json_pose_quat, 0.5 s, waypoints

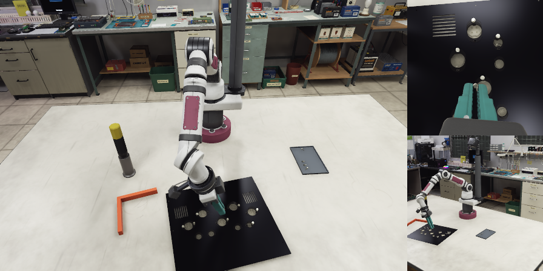R 452 9 60, -11 31 -94, 99 8 -9, 6. Camera 883 -28 675, -78 -1 -62, 2 100 -3
{"arm": {"position": [0.452, 0.009, 0.060], "rotation": [0.151, -0.676, -0.718, -0.076], "gripper": 0.006}}

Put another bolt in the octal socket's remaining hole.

{"arm": {"position": [0.468, -0.016, 0.038], "rotation": [0.107, -0.625, -0.768, -0.091], "gripper": 0.000}}
